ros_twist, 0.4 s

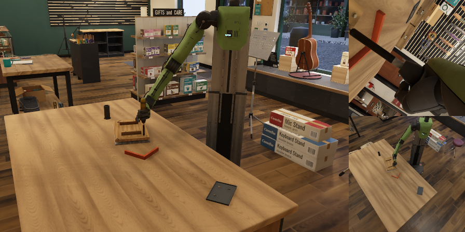R 458 -504 166, 82 -57 -3, 57 82 -3, 0, tips 35 65 102, 20 39 66, 6 38 66, -9 36 60. Base. Camera 1971 -27 750, -93 -15 -34, -17 99 1

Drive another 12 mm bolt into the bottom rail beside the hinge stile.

twist: {linear: {x: -0.001, y: -0.005, z: -0.011}, angular: {x: -0.01, y: 0.00, z: -0.03}}
gripper: {position: 0.000}
thumb: {thumb_x: 0.000, thumb_y: 0.000, thumb_z: 0.000}
index: {index_x: 0.000, index_y: 0.000, index_z: 0.000}
middle: {middle_x: 0.000, middle_y: 0.000, middle_z: 0.000}
ring: {ring_x: 0.000, ring_y: 0.000, ring_z: 0.000}
cmd_vel: {linear: {x: 0.000, y: 0.000}, angular: {z: 0.000}}
